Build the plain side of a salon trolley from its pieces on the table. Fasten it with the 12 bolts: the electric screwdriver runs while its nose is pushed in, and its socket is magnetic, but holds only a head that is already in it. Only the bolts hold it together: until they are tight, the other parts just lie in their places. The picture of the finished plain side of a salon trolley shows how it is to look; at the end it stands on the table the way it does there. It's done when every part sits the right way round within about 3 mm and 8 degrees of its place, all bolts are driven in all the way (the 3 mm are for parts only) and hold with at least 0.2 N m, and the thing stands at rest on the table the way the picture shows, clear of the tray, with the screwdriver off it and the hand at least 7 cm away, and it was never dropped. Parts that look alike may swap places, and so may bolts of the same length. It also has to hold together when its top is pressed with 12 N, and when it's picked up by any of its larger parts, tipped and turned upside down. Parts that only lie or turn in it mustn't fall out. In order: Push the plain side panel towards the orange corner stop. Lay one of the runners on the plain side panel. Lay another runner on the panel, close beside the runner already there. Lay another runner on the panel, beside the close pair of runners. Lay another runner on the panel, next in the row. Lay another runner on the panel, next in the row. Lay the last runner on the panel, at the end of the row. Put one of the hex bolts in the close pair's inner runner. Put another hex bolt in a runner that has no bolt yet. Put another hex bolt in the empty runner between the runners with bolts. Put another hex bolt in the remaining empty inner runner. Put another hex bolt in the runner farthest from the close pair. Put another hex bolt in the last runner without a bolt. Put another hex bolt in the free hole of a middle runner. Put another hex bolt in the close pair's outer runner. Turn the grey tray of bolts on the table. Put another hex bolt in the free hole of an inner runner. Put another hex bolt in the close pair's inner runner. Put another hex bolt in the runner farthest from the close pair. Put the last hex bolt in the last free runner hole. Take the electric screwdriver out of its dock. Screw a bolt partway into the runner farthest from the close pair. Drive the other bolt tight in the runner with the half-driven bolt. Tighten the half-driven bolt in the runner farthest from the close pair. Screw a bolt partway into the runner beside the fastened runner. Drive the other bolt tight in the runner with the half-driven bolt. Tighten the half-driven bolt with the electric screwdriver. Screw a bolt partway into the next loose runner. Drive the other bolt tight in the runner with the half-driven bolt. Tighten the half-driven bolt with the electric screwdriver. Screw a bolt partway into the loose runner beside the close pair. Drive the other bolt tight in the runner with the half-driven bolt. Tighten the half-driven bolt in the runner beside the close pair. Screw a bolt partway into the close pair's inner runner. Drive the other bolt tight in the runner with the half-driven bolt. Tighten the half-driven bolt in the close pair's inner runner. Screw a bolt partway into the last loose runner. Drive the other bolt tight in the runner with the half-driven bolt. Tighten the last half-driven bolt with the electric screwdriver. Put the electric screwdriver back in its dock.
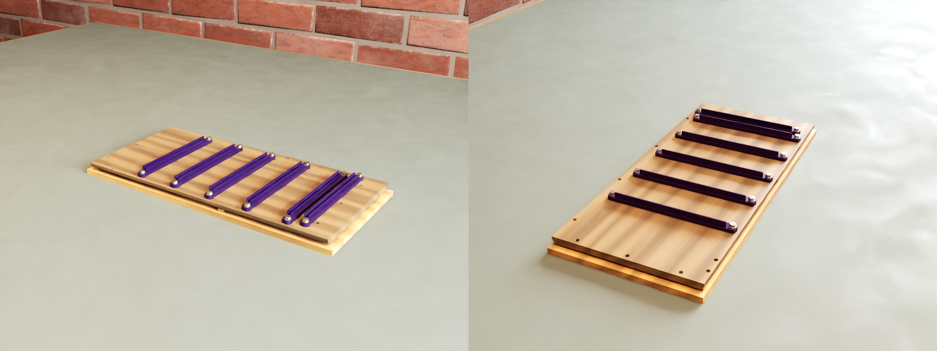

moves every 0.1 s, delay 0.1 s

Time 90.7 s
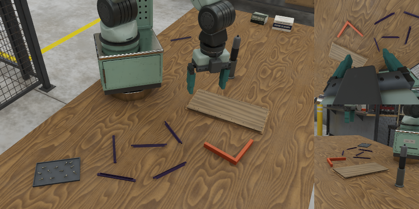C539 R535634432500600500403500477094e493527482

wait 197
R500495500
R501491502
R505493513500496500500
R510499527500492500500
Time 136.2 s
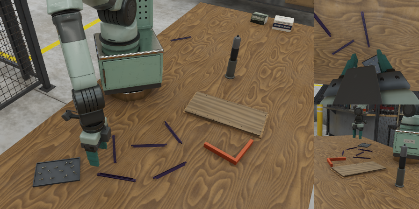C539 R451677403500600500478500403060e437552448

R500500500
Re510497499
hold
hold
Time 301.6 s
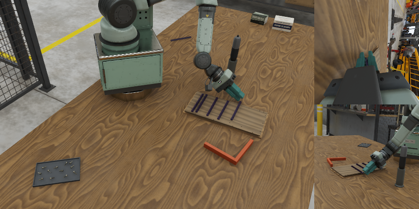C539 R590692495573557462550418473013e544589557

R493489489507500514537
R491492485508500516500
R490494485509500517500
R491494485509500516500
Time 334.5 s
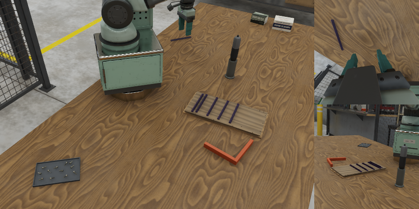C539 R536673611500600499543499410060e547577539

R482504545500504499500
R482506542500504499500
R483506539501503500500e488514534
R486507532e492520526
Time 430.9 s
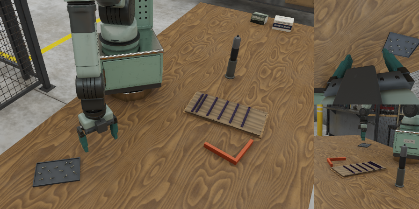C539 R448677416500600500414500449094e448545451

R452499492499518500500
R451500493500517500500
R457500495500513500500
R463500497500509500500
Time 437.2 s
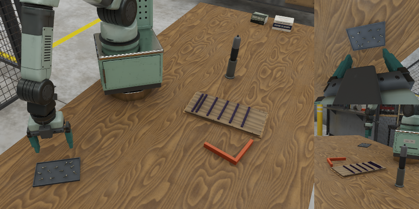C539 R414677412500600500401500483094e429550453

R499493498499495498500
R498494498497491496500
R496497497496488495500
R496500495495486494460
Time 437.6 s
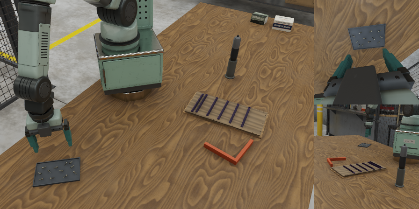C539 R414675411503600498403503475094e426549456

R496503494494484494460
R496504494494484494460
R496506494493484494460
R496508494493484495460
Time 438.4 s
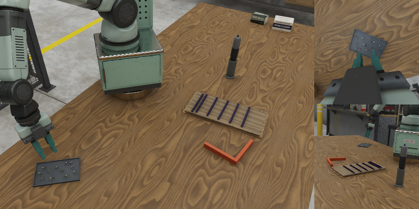C539 R410680406524596485429507430014e399562467

R496514495491486496500
R497514495492487497500
R497513496494491498500
R498512498497496499500
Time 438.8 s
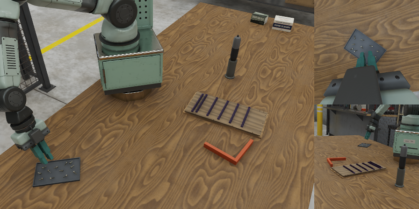C539 R409685404532592480443502418012e391570471

R499509499
hold
hold
hold
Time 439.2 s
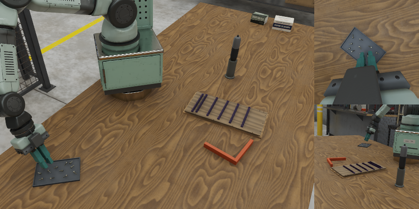C539 R408689403534591478446500416012e389575471

hold
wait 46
R500500499499500498500
R501501499498500496500
R500502500495501493500
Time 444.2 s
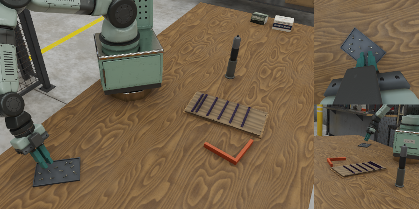C539 R408689403536591478446500416012e389575471

R501502500493501489500
R500503500491501487500
R500503500490501486500
R500504500490501485500
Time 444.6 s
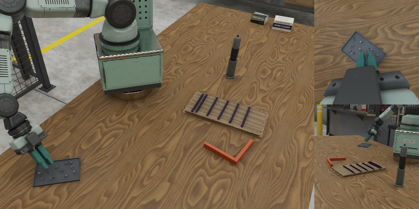C539 R409690403549581467445500416012e380585481

R500505500491501485500
R500508500491501486500
R500511500492501488500
R500512500495501492500
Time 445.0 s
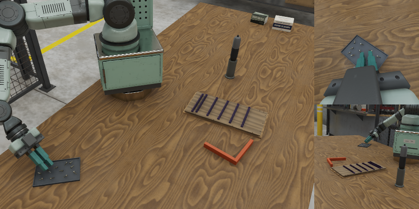C539 R409693403564564457444500417012e373604492

R500510500
R500506500
R500503500
hold
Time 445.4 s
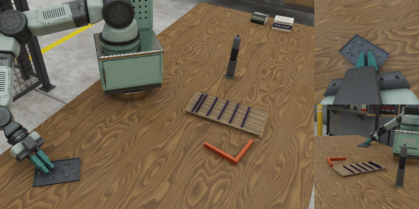C539 R409696403567559455444500417012e373613495

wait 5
R500501500
R499500501
R499499501500500500500
R500499500500500500488
hold
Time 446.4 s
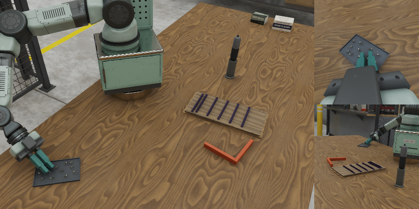C539 R408696403567559454444500417012e373613495

R500500500
hold
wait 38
R500496500
R502491500
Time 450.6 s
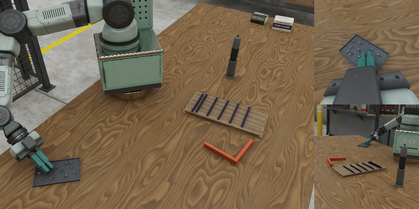C539 R408696403567559455444500417006e373613495

R513488500503501500500
R527487501507503500500
R539489502511504501500
R547491503514505501500
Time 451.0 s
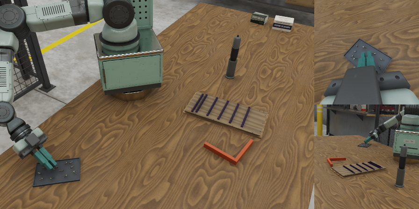C539 R416691403565562457441506419006e374602492

R549493505515506501500
R550494508516506501500
R550496510515506502500
R549497511514506502500
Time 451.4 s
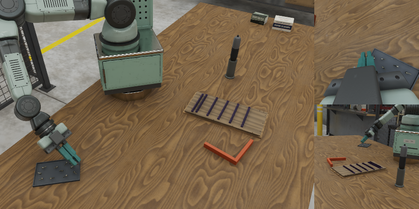C539 R437688406561572466434522428006e382586477

R550497512515507502500
R550497514515507503500
R547497516514507503500
R548497518514508503500
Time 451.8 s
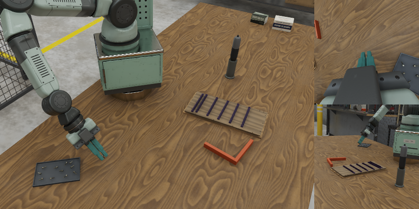C539 R456687410556579475427532440006e393576465

R547498520515508504500
R548499522515508504500
R546499523515509504500
R544499525515509505500
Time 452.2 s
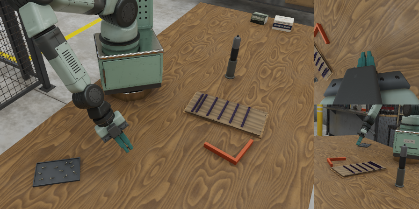C539 R479686420548587488418540460006e420563448

R542499526515509506500
R543500527515510506500
R540500528514510506500
R537500529513509506500
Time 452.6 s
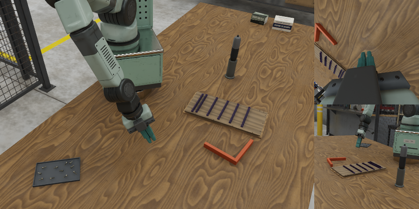C539 R496686429541591500411540479006e441558443

R536501529513509507500
R534501529513510507500
R533501530513510508500
R532502531513510508500
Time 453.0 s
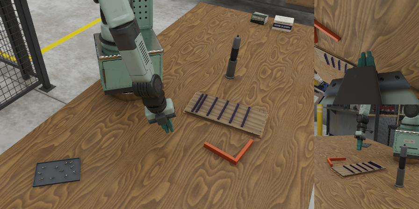C539 R513686444532594515405532503006e474553444

R531503531513510509500
R529503532512510509500
R527504532512510509500
R526505532512510510500
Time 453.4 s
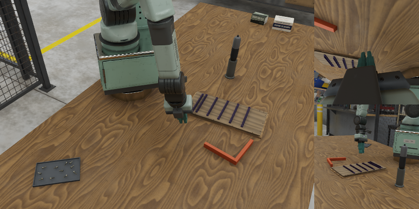C539 R525687455524593527404519520006e492553450

R523505529510509509500
R520506525508507507500
R514507519505504504500
R509508512
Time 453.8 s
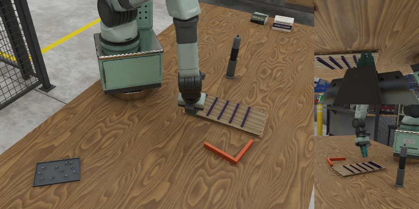C539 R535689468516591538406502534006e509557457

R505505507
R502502502500500500500
hold
hold
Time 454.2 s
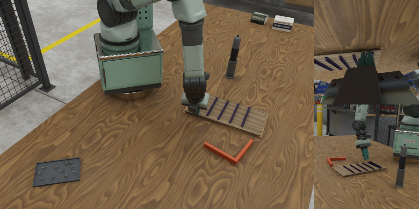C539 R538691471515591540406500535006e512559458

Re491501492
hold
hold
hold
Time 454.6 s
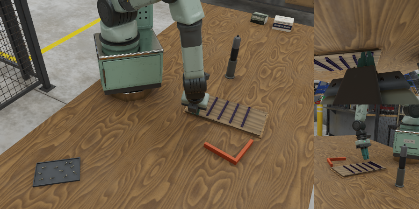C539 R538692471515591540406500535006e510559456

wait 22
R500501502
R501502505
R502503505
R502504504
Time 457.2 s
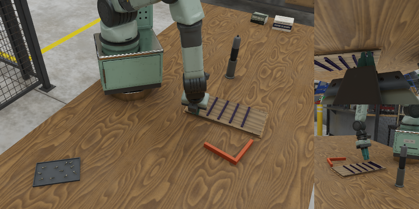C539 R538692472515591540406500535006e510560456

hold
hold
hold
hold
hold
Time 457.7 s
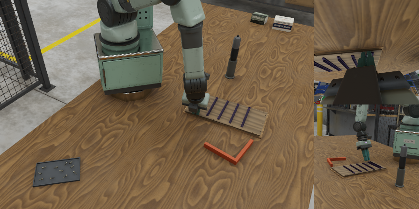C539 R538693473515591540406500535006e511561456

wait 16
R500501500
hold
R500501500
R500502500
R500503500
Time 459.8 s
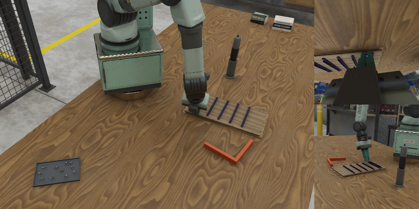C539 R538694473515591540406500535006e511561455

R500503501
R500502501
R500502501
R500502500
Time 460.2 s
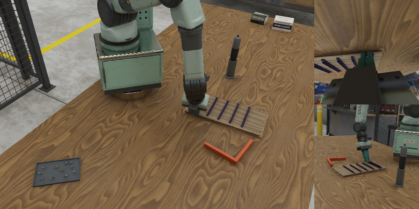C539 R538694473515591540406500535006e511562455

hold
R500501500
hold
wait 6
Re495501495
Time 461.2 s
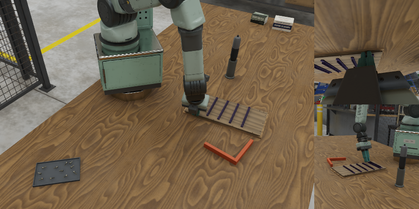C539 R538695473515590540406500535006e511562455

hold
hold
hold
hold
R500500500
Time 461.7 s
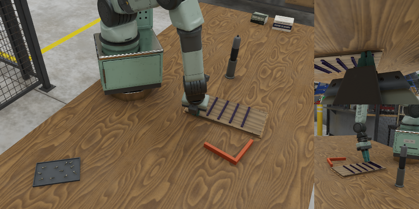C539 R538695473515590540406500535006e510563454

R500499500
hold
R500500500500500500515
R500500500500500500506
hold
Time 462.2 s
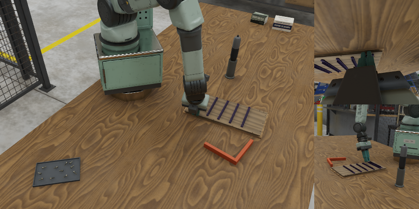C539 R538695473515591540406500535012e510562454

hold
hold
hold
hold
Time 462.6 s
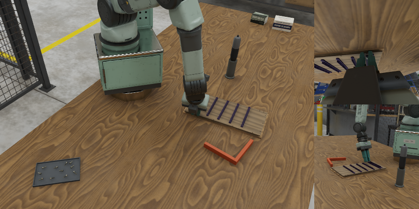C539 R538695473515591540406500535012e510562454

hold
hold
hold
hold
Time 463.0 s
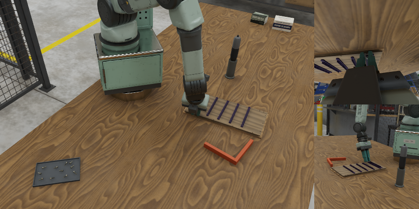C539 R538695473515591540406500535012e509562454

hold
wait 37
R500498500
R500493500
R497488496499501501500
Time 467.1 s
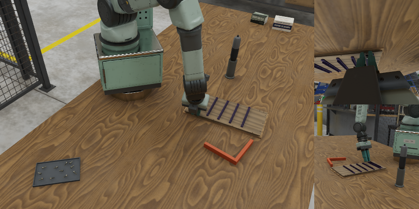C539 R538693473515591540406500535012e509561454

R490486485497503504500
R483486473495505507500
R476489464493507510500
R470492459492509511500
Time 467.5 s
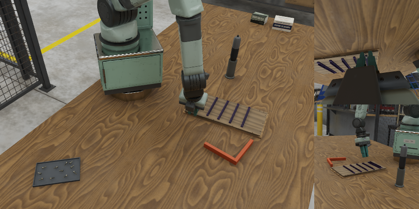C539 R533688465510593534409495540012e509556458

R467494459492509510500
R465495458492508510500
R465496460492508509500
R464497461491508508500
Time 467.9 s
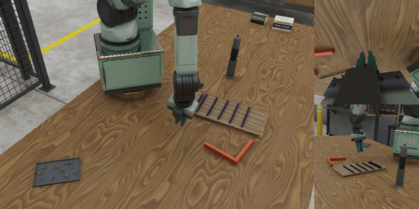C539 R518686447500597522416488553012e510552462

R462498462491508508500
R461499465492507508500
R459499465492507508500
R458499466492507507500
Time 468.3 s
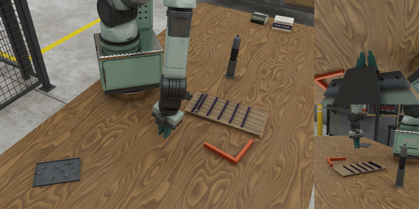C539 R502685432490599511424486564012e510553461

R457500468492507506500
R455500471492506506500
R454500472493506506500
R454500474493506505500
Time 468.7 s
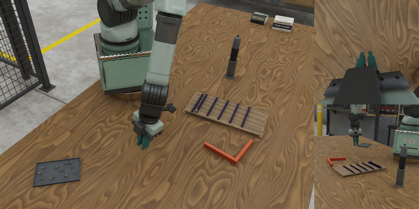C539 R483684419482598501432487573012e506555456

R453501475492506505500
R452501478492506505500
R451501479493506504500
R450501481493505504500
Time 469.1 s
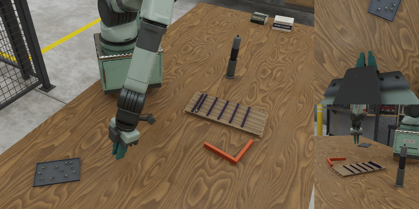C539 R462685408475596493440490580012e500558450

R452502483493505504500
R451502485493505504500
R449503487492505504500
R451504489493504503500
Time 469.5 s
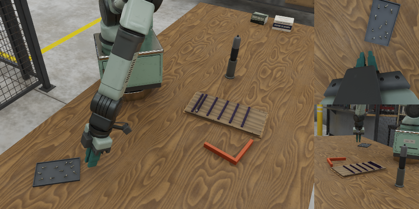C539 R438686401468593484448497585012e485561442

R457504492495503502500
R465504494497502502500
R476505496498501501500
R487504498
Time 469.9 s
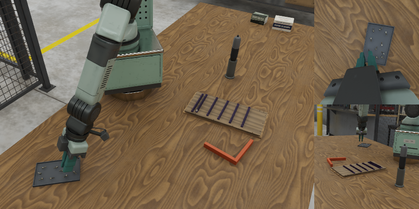C539 R423688398465591480451500587012e473564438

R495502500
hold
hold
hold
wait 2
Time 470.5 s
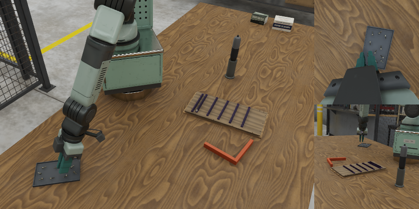C539 R421688398465591480451500587012e472564438

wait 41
R500500500499500501500
R500501500498500503500
R500502500497500506500
R499502500495500510500
R499502500492500513500
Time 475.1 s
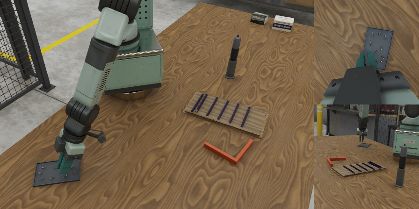C539 R421689398461589477451500587012e476566437

R500503500491500515500
R500504501491500516500
R500505501491500516500
R500507501492500515500
